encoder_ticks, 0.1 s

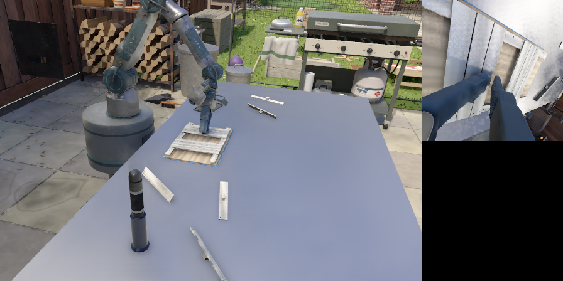R joints 2 22 122 -47 44 -146, 477 -146 38, 1 -51 -86, 0 -86 51, 10. Torso joints 6. Base. Camera 828 -1430 668, -21 87 -45, 97 26 4
2075,2302,3435,1509,2551,390,10,6,0,0,2048

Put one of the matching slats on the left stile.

2075,2284,3427,1529,2570,363,13,6,0,0,2048
